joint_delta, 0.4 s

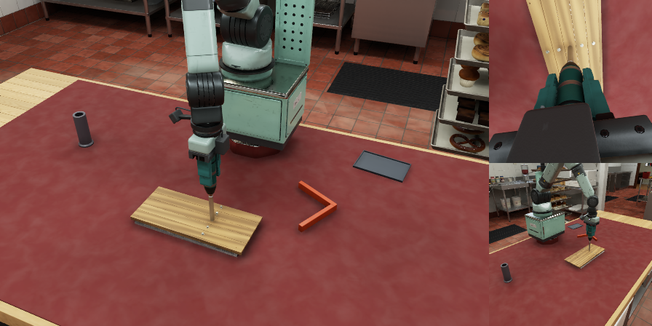R joints 5 36 20 118 -24 29 -58, 411 49 165, 0 -1 -100, 100 0 0, 32. Camera 1157 458 811, -74 -32 -59, -39 92 -1

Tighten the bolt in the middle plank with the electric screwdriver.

R497505497499497496503468
